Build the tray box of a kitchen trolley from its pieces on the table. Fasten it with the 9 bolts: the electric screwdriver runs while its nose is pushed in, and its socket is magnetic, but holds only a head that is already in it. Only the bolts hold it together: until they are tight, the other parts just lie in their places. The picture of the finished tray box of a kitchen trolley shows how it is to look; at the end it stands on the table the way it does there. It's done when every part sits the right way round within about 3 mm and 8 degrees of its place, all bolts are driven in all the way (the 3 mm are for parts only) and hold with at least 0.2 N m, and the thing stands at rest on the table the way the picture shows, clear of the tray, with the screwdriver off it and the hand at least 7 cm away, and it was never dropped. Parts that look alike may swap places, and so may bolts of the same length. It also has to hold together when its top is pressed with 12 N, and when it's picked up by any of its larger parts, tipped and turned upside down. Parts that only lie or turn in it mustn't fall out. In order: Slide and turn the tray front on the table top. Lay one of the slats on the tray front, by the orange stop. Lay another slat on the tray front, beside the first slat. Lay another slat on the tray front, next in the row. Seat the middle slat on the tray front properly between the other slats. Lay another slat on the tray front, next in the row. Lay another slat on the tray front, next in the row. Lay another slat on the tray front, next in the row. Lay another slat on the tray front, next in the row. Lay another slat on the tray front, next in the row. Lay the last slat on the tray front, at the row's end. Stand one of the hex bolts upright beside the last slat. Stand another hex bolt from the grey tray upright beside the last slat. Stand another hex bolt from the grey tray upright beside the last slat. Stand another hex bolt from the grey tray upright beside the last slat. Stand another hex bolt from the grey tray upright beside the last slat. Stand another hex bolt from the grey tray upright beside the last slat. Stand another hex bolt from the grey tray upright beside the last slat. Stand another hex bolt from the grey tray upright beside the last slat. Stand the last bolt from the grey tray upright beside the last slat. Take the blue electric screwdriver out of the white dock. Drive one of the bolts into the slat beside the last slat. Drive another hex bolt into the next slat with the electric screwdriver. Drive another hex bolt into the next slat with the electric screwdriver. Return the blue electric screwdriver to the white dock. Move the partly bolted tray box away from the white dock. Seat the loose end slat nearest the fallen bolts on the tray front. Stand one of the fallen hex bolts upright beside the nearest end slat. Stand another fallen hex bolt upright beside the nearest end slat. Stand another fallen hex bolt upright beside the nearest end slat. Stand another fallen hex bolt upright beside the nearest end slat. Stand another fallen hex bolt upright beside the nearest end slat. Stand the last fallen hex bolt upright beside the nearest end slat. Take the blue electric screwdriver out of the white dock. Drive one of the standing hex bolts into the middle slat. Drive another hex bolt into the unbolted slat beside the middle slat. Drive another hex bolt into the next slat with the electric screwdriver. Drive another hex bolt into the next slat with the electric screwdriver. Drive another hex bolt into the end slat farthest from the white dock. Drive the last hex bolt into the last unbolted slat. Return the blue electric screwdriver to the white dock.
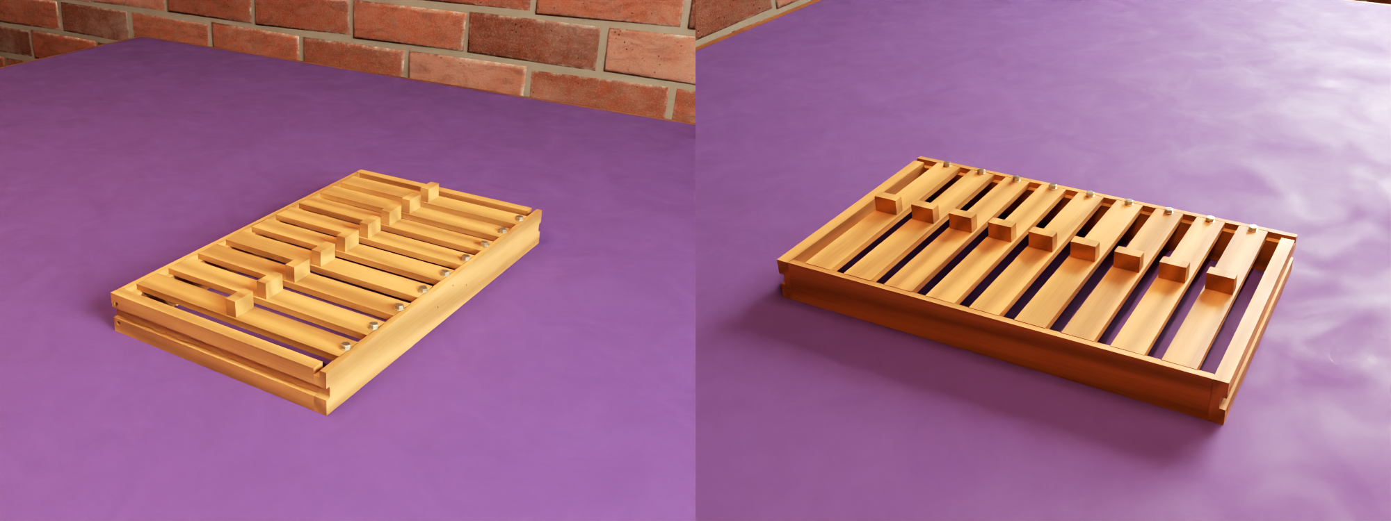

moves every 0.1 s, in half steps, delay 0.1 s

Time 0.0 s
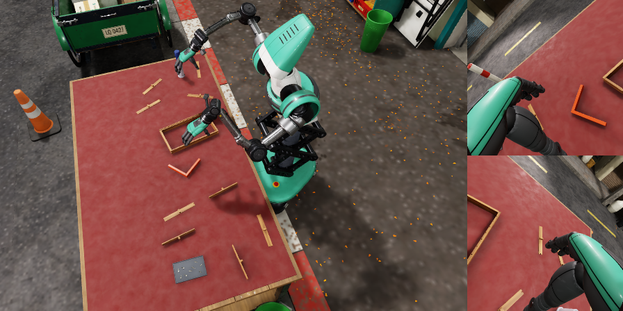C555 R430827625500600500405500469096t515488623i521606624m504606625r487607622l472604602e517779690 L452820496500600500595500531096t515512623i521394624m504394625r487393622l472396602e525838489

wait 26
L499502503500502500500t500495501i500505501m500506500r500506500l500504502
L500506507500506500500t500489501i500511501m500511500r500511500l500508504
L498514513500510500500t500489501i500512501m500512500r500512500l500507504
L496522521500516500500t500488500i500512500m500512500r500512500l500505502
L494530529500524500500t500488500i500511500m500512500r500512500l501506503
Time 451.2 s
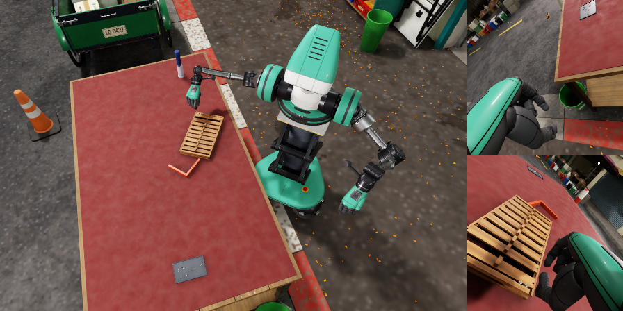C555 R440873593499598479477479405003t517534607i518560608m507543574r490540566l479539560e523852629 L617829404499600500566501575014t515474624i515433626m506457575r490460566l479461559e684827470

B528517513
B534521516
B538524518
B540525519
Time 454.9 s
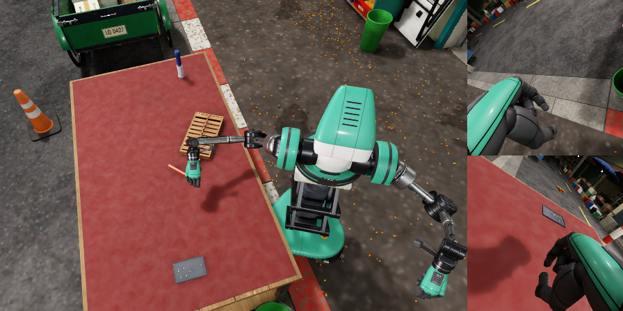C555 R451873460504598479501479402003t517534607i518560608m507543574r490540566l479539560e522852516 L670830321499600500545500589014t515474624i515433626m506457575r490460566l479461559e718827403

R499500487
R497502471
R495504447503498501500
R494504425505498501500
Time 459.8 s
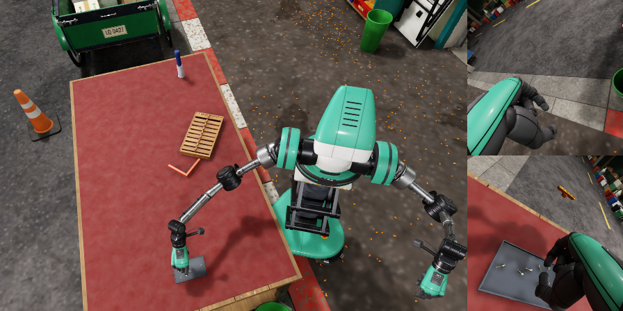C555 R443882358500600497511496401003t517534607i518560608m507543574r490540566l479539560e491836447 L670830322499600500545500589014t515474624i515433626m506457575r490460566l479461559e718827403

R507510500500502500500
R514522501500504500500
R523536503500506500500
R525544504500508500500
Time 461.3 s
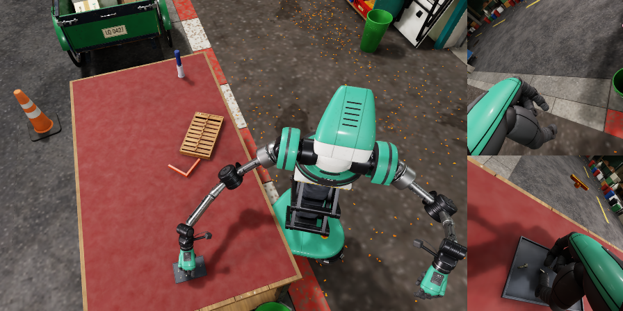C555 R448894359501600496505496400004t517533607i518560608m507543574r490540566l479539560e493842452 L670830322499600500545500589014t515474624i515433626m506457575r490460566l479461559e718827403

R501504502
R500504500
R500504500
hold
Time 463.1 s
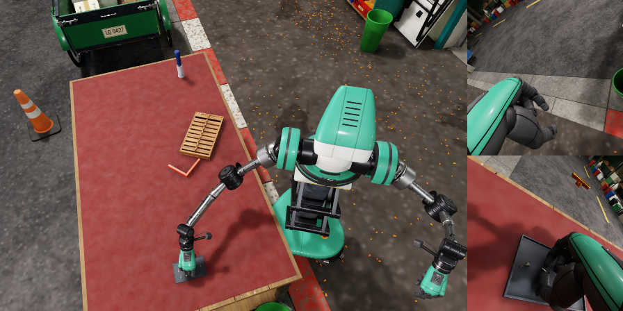C555 R448896359501600497505496400000t517536606i518558608m507543574r490540566l479539560e493843452 L670830322499600500545500589014t515474624i515433626m506457575r490460566l479461559e718827403

Ri501495500
R500502500t500501500
Rt500503500
Rt500500499
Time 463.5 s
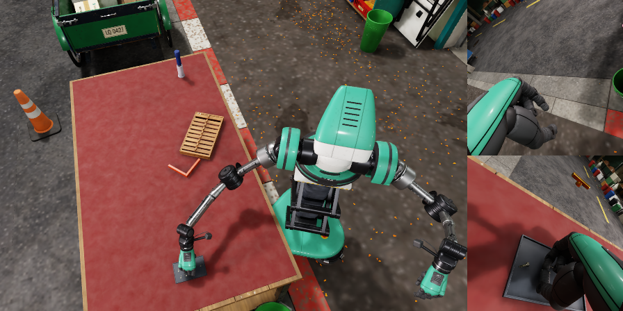C555 R448896359501600496505496400000t517538606i519552608m507543574r490540566l479539560e493843452 L670830322499600500545500589014t515474624i515433626m506457575r490460566l479461559e718827403

Ri500499499m500500499r500500499l500500499
Rm500500498r500500498l500500498
R501502502t500501500i500498499
R501502502i500499500r500501498
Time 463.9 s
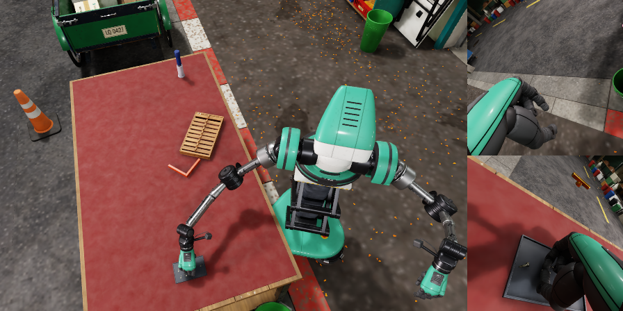C555 R448896359501600496505496400000t517538606i519552607m507543573r490540565l478539559e493843452 L670830322499600500545500589014t515474624i515433626m506457575r490460566l479461559e718827403

hold
Rm500500499
hold
hold
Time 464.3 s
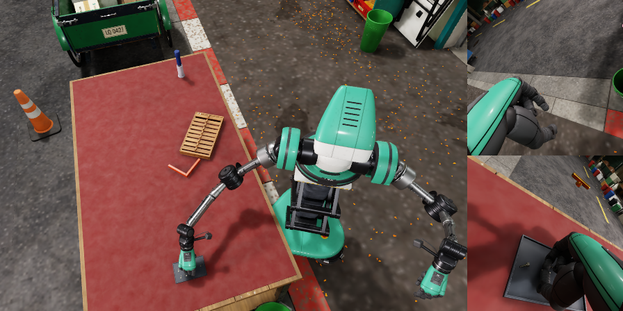C555 R449896359501600496505496400000t517539606i519552608m507543572r490541563l478539558e493843452 L670830322499600500545500589014t515474624i515433626m506457575r490460566l479461559e718827403

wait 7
Re514520492
hold
R500500500
R498498501
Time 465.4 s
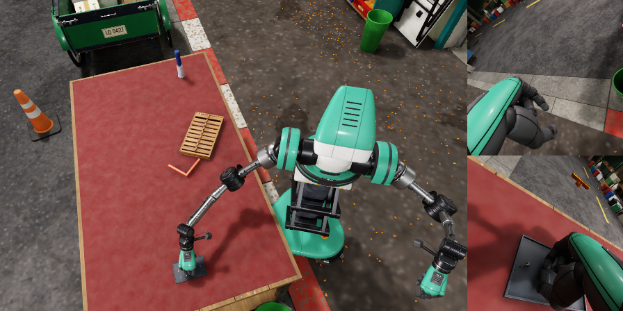C555 R449896359501600496505496400000t517539606i519552608m507543571r490541563l478539558e495845451 L670830322499600500545500589014t515474624i515433626m506457575r490460566l479461559e718828403

R498496501
R500492500
R500486500i500498499
R500480500
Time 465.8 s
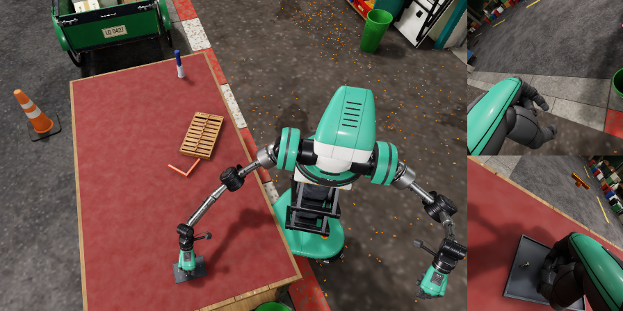C555 R448895359501600497505497400000t517539606i519552608m507543571r490541563l478539558e495845451 L670830322499600500546500589014t515474624i515433626m506457575r490460566l479461559e718828403

R500472500
R500458500
R500442500
R500430500
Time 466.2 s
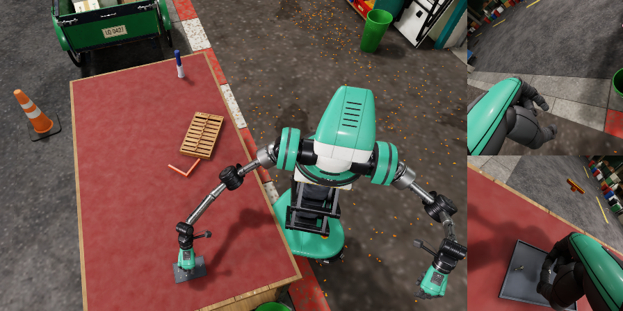C555 R448889359500600496505496400000t517539606i519552608m507543571r490541563l478539558e493844452 L670830321499600500545500589014t515474624i515433626m506457575r490460566l479461559e718828403

R500428500
R500440500
R500458500
R501476502
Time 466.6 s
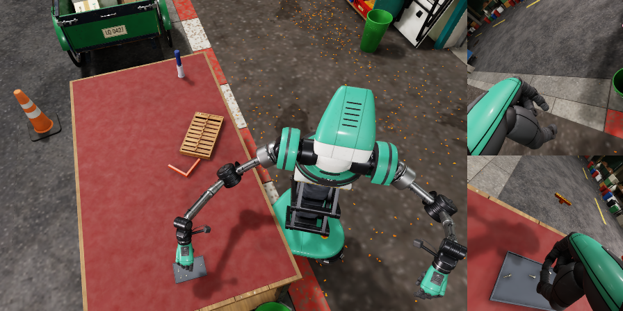C555 R448875359500600496505496400000t517539606i519552608m507543571r490541563l478539558e491840453 L670830322499600500545500589014t515474624i515433626m506457575r490460566l479461559e718828403

R501490502
hold
hold
hold
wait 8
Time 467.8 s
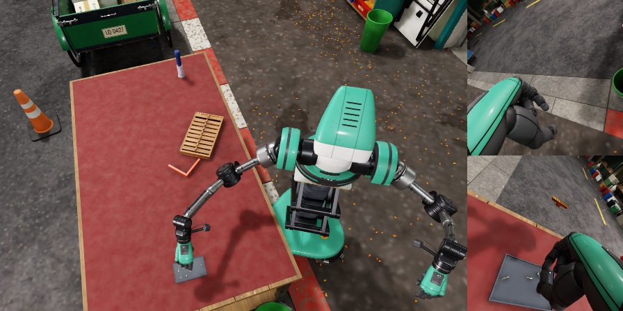C555 R449872359501600496505496400000t517539606i519552608m507543571r490541563l478539558e491839453 L670830322499600500545500589014t515474624i515433626m506457575r490460566l479461559e718828403

B497499500
B491498500
B483496500
B475494500
R499496505498500501500 B467492500
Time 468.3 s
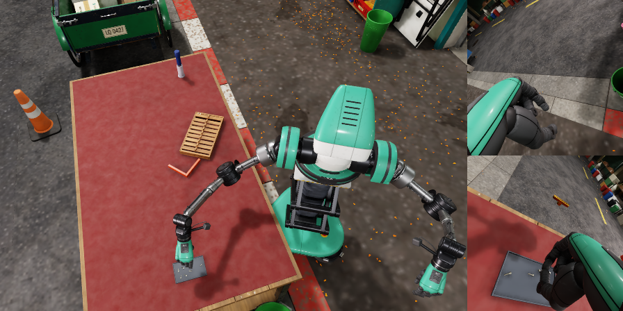C555 R449872364501600497505497400000t517539606i519552608m507543571r490541563l478539558e490839460 L670831326499600500546500589014t515474624i515433626m506457575r490460566l479461559e718828410

B461490500
B455488500
B449487500
B443486499
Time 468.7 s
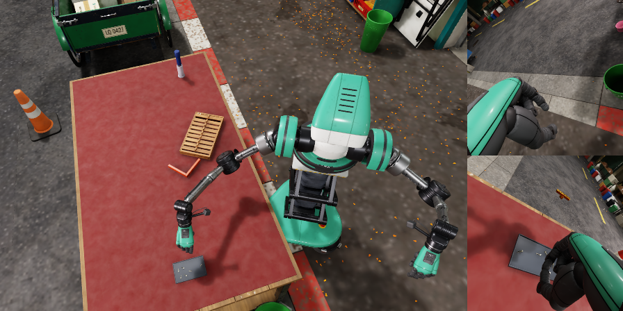C555 R448872380500600496505496400000t517539606i519552608m507543571r490541563l478539558e490839474 L669830342499600500546500589014t515474624i515433626m506457575r490460566l479461559e718828424

B439485499
B436484500
R501498502 B433483500
B432483500
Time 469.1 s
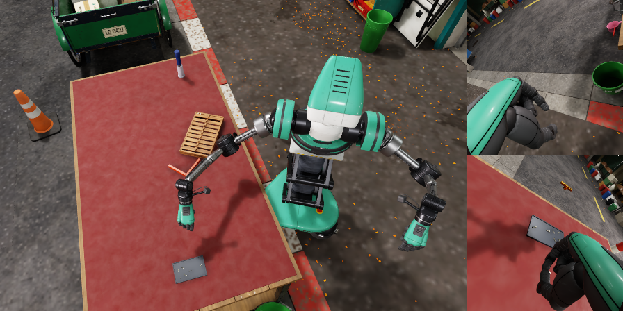C555 R447872407500600496505496400000t517539606i519552608m507543571r490541563l478539558e489839500 L668830369499600500546500589014t515474624i515433626m506457575r490460566l479461559e716828450

B431483500
B431483500
B432483500
B434483500
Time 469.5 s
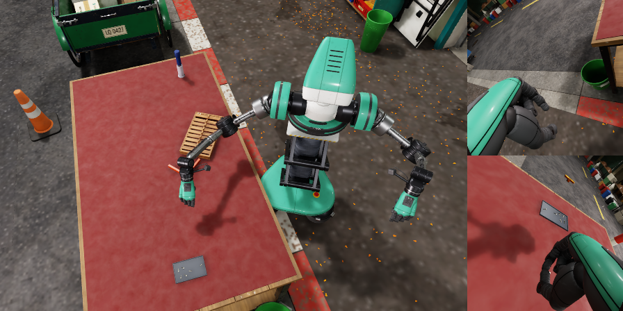C555 R445872438500600496505496400000t517539606i519552608m507543571r490541563l478539558e488839531 L667830400499600500546500589014t515474624i515433626m506457575r490460566l479461559e715828481

B437484499
B441485499
B446486500
B451488500
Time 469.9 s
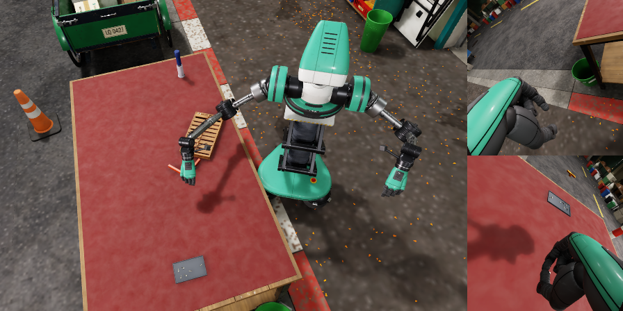C555 R444872466500600496505496400000t517539606i519552608m507543571r490541563l478539558e486839560 L665830428499600500546500589014t515474624i515433626m506457575r490460566l479461559e714828509

B457490500
B464491500
B471492500
B478494500
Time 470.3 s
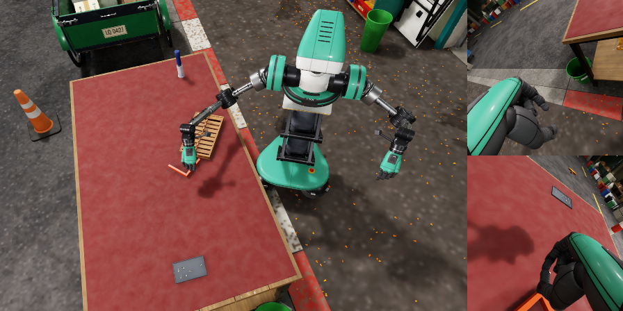C555 R444871486500600496505496400000t517539606i519552608m507543571r490541563l478539558e486839579 L665830448499600500546501589014t515474624i515433626m506457575r490460566l479461559e714828529

B486497500
hold
hold
hold
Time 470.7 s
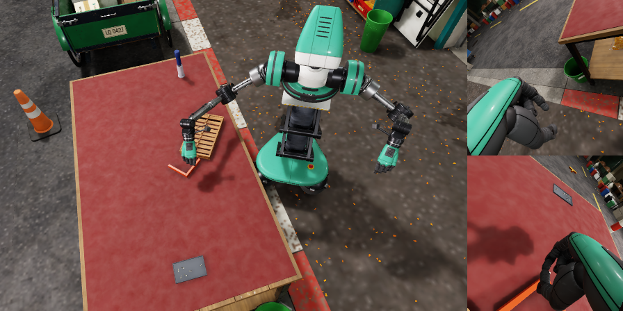C555 R443871493500600496505496400000t517539606i519552608m507543571r490541563l478539558e486839586 L664830455499600500546501589014t515474624i515433626m506457575r490460566l479461559e713828535

hold
hold
hold
hold
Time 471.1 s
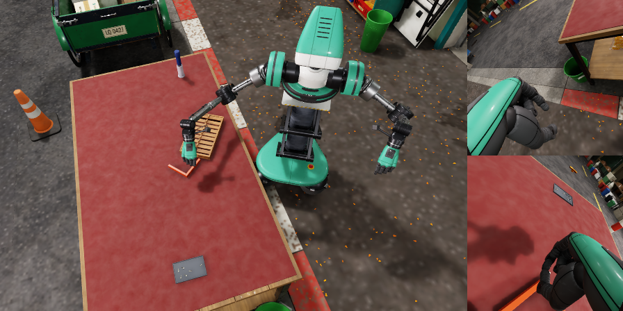C555 R443872492500600496505496400000t517539606i519552608m507543571r490541563l478539558e486839586 L664830454499600500546500589014t515474624i515433626m506457575r490460566l479461559e713828535

hold
hold
hold
hold
R499500503
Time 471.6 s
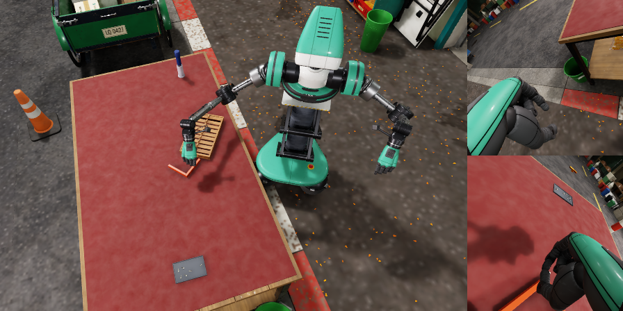C555 R443872492500600496505496400000t517539606i519552608m507543571r490541563l478539558e486839586 L664830454499600500546500589014t515474624i515433626m506457575r490460566l479461559e713828535

R500500512
R501500525498502501500
R503502545497504499500
R505504564496506498500
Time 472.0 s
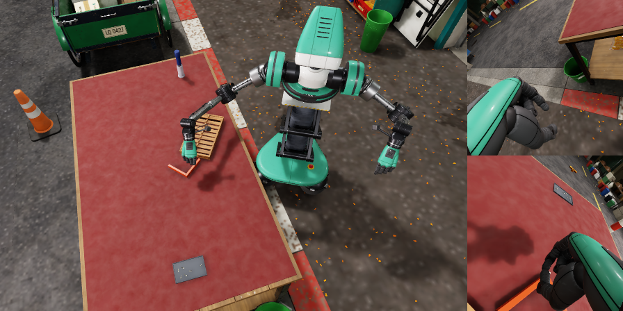C555 R443872495500600496504496400000t517539606i519552608m507543571r490541563l478539558e485839589 L664830454499600500546500589014t515474624i515433626m506457575r490460566l479461559e713828535

R506504582496506498500
R506504591496506498500
R507506595496508498500
R507506600496508498500
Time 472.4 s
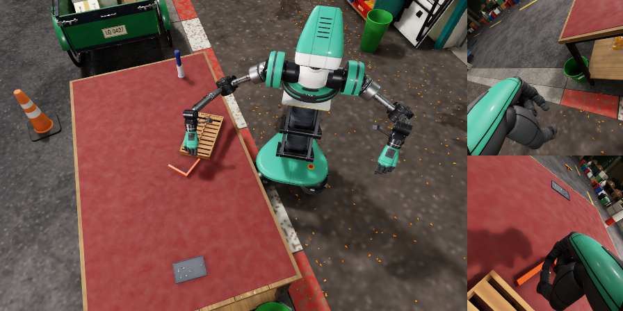C555 R444873511500600492499492400000t517539606i519552608m507543571r490541563l478539558e486842608 L664830454499600500546500589014t515474624i515433626m506457575r490460566l479461559e713828535

R505504601496508498500
R503504602497508499500
R503506602497508499500
R505506601496508498500
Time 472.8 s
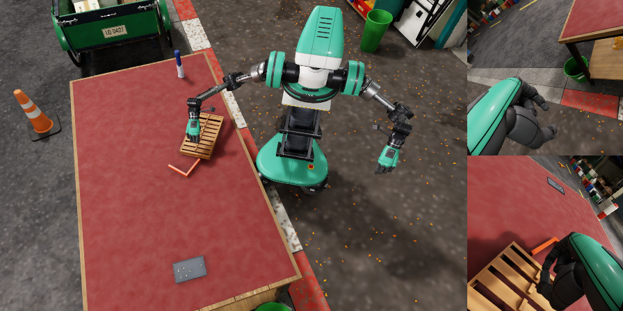C555 R445873532500599488493488401000t517539606i519551608m507543571r490541563l478539558e495850625 L664830454499600500546500589014t515474624i515433626m506457575r490460566l479461559e713828535

R505508601496508498500
R505510601496508498500
R505508601496508498500
R505506601496508498500
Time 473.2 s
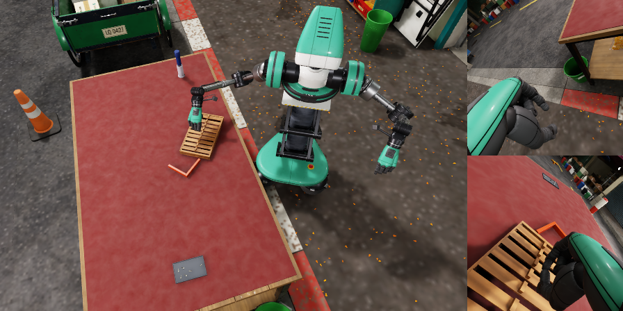C555 R446875554500599485487485402000t517539606i519551608m507543571r490541563l478539558e508856636 L664830454499600500546500589014t515474624i515433626m506457575r490460566l479461559e713828535

R505506601497508499500
R504508599497506499500
R506510594495506499500
R506514587495508499500
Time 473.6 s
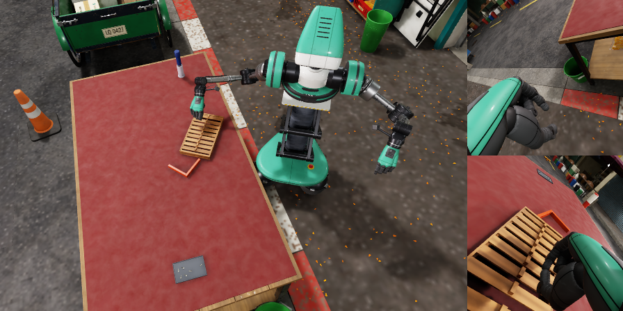C555 R447876575499598482481482403000t517539606i519551608m507543571r490541563l478539558e520858644 L664830454499600500546500589014t515474624i515433626m506457575r490460566l479461559e713828535

R504518571497506499500
R502522552499504498500
R503524529
R501524513
